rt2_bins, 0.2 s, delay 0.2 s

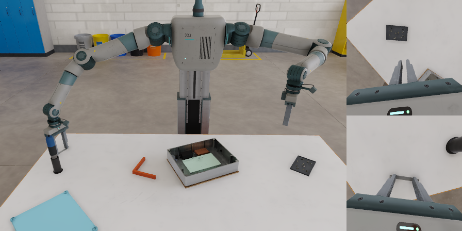R 339 -805 15, -1 0 -100, 89 -46 -1, 59. L 435 437 258, -1 0 -100, 91 -42 0, 14. Base. Camera 1604 -110 896, -89 -2 -46, -2 100 -1

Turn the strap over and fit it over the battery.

0 129 139 145 136 123 129 129 130 119 133 123 131 125 130 128 128 128
